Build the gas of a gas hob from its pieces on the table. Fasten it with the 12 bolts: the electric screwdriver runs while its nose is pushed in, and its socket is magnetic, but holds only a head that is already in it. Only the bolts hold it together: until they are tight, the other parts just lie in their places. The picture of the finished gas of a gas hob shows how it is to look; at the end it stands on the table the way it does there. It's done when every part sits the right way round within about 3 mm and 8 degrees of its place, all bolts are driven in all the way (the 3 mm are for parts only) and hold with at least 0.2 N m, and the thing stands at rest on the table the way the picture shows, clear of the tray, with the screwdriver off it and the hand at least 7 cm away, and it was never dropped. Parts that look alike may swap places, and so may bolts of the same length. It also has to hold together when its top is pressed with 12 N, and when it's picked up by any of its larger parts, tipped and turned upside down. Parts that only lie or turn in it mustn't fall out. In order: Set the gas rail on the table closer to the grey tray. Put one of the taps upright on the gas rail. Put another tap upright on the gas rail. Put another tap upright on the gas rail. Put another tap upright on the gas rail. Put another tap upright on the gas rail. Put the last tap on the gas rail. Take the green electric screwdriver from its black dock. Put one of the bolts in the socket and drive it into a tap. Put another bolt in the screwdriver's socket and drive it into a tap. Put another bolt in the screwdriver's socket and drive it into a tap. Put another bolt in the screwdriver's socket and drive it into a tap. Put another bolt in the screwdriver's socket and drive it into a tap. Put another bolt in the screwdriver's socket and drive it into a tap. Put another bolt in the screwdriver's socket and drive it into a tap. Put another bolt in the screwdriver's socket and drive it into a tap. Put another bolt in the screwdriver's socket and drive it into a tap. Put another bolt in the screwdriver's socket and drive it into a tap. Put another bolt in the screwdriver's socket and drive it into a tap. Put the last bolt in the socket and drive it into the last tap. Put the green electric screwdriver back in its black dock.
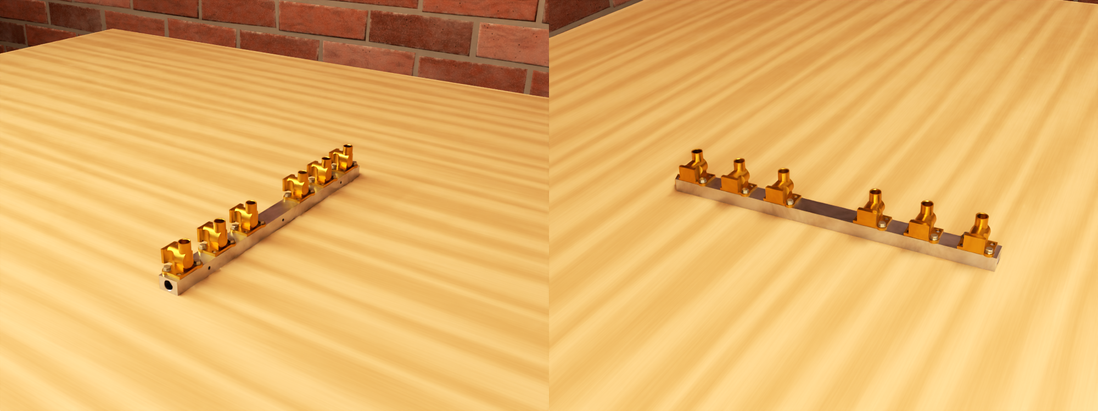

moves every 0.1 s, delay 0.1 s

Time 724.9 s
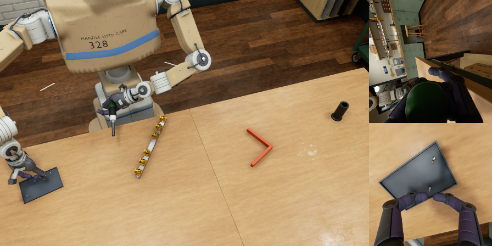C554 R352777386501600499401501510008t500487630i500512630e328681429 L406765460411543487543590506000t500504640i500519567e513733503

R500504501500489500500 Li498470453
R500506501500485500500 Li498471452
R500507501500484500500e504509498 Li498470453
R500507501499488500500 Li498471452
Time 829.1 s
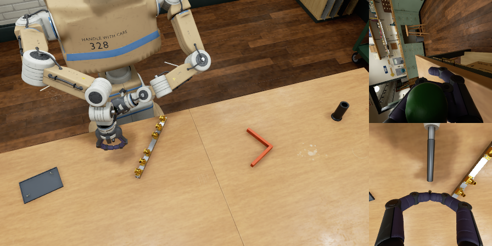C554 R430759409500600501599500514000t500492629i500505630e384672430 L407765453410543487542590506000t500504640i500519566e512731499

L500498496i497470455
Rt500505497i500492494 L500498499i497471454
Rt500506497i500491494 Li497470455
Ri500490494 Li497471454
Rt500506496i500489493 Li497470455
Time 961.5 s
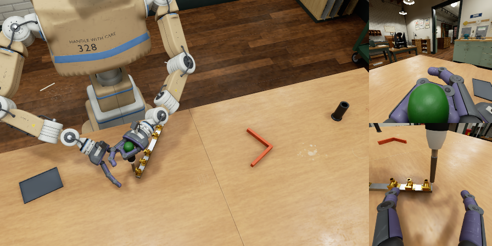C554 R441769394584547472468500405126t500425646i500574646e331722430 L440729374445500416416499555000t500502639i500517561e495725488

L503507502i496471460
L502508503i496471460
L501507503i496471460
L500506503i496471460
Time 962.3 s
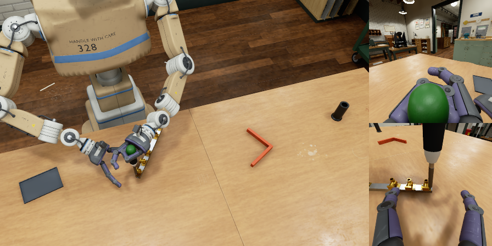C554 R441769394584547472468500405126t500425646i500574646e331722430 L441735375445500416416499555000t500502639i500517561e494727489

Li496471460
Li496471460
Li496471460
Li496471460
Li496471460
Li496471460
Li496471460
Li496471460
Li496471460
Li496471460
Li496471460
Li496471460
Li496471460
Li496471460
Li496471460
Li496471460
Li496471460
L500499502i496471460
L500500502i496471460
L500500502i496471460
L501500502i496471460
L501501502i496471460
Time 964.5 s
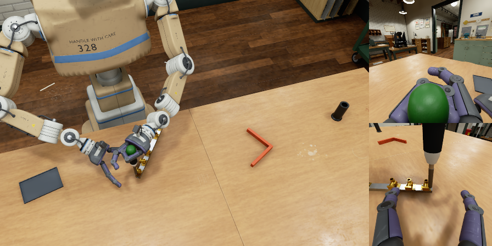C554 R441769394584547472468500405126t500425646i500574646e331722430 L441735375445500416416499555000t500502639i500517561e493727489

Li496471460
L500502501i496471460
Li496471460
Li496471460
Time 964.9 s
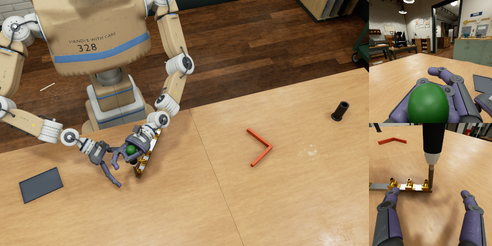C554 R441769394584547472468500405126t500425646i500574646e331722430 L441735375445500416416499555000t500502639i500517561e493727489

Li496471460
Li496471460
Li496471460
Li496471460
Li496471460
Li496471460
Li496471460
Li496471460
Li496471460
Li496471460
Li496471460
Li496471460
Li496471460
Li496471460
Li496471460
Li496471460
Li496471460
Li496471460
Li496471460
Li496471460
Li496471460
Li496471460
Li496471460
L501500503i496471460
L501498503i496471460
L501497503i496471460
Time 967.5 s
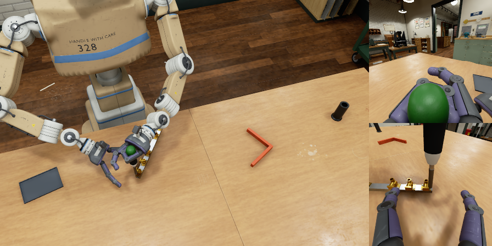C554 R441769394584547472468500405126t500425646i500574646e331722430 L441735375445501417417499555000t500502639i500517561e493727489

Li496471460
Li496471460
L501498502i496471460
L501499502i496471460
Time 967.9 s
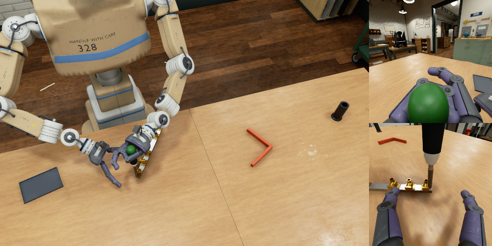C554 R442769394584547472468500405126t500425646i500574646e331722430 L441735375445500416416499555000t500502639i500517561e494728489

L500500502i496471460
L500500502i496471460
Li496471460
Li496471460
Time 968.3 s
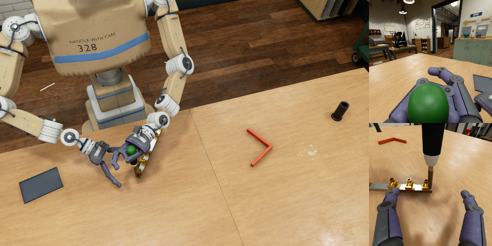C554 R441769394584547472468500405126t500425646i500574646e331722430 L441736375445500416416499555000t500502639i500517561e493728490

Li496471460
Li496471460
Li496471460
Li496471460
L500499502i496471460
L500501502i496471460
L500501502i496471460
L501501502i496471460
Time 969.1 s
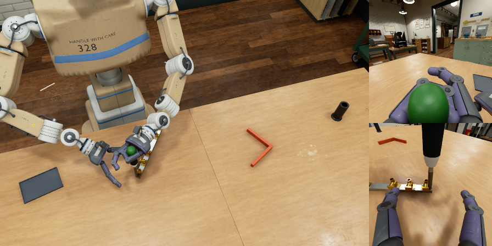C554 R441769394584547472468500405126t500425646i500574646e331722430 L441737375445500416416499555000t500502639i500517561e493728490

L501503502i496471460
L501504502i496471460
Li496471460
L501503502i496471460
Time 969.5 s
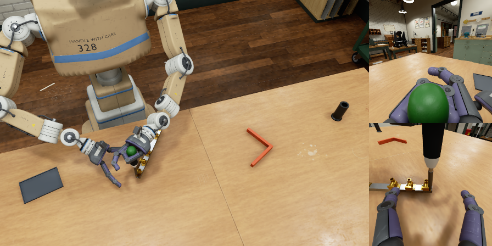C554 R441769394584547472468500405126t500425646i500574646e331722430 L441737375445501417417499555000t500502639i500517561e493728489

L501503502i496471460
Li496471460
Li496471460
L501503502i496471460
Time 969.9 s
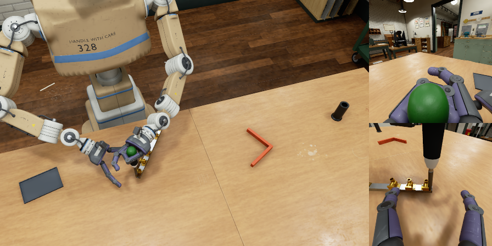C554 R441769394584547472468500405126t500425646i500574646e331722430 L441738375445501417417499555000t500502639i500517561e493728489

Li496471460
Li496471460
Li496471460
Li496471460
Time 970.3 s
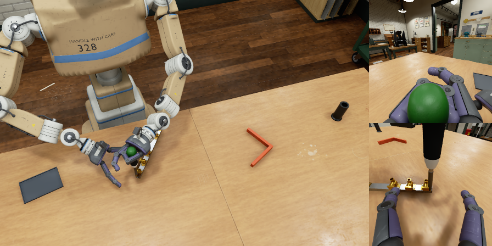C554 R441769394584547472468500405126t500425646i500574646e331722430 L441738375445501417417499555000t500502639i500517561e493728489

Li496471460
L501503503i496471460
Li496471460
Li496471460
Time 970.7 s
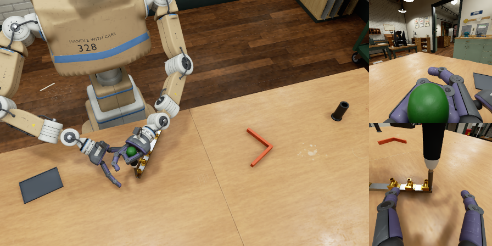C554 R441769394584547472468500405126t500425646i500574646e331722430 L441738375445501417417499555000t500502639i500517561e493728489

L501503502i496471460
Li496471460
Li496471460
L501503503i496471460
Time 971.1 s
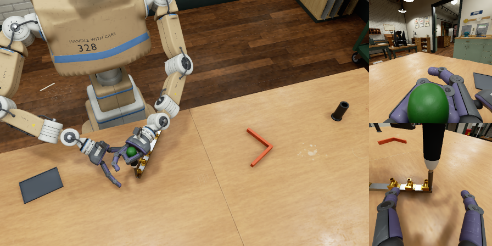C554 R441769394584547472468500405126t500425646i500574646e331722430 L441738375445501417417499555000t500502639i500517561e492728489

Li496471460
Li496471460
Li496471460
Li496471460
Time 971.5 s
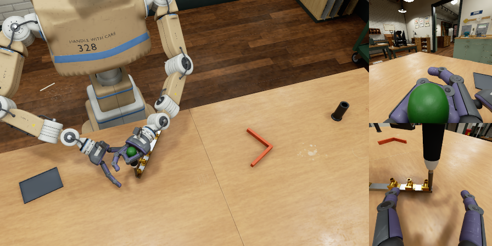C554 R441769394584547472468500405126t500425646i500574646e331722430 L441738375445501417417499555000t500502639i500517561e493728489

L501503502i496471460
Li496471460
L501503503i496471460
L501503503i496471460
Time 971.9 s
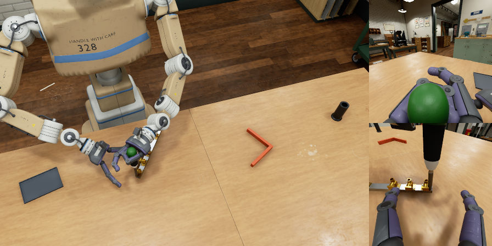C554 R441769394584547472468500405126t500425646i500574646e331722430 L441739375445501417416499555000t500502639i500517561e492728489

Li496471460
Li496471460
Li496471460
Li496471460
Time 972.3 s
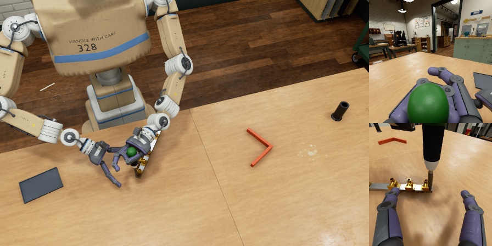C554 R441769394584547472468500405126t500425646i500574646e331722430 L441739375445501417416499555000t500502639i500517561e492728489

Li496471460
Li496471460
Li496471460
Li496471460
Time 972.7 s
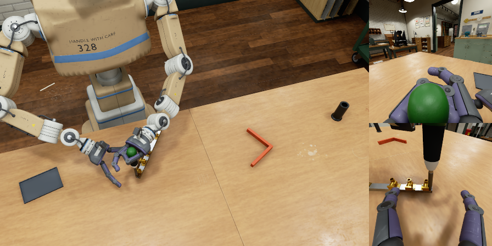C554 R441769394584547472468500405126t500425646i500574646e331722430 L441739375445501416416499555000t500502639i500517561e492728489

Li496471460
Li496471460
Li496471460
Li496471460
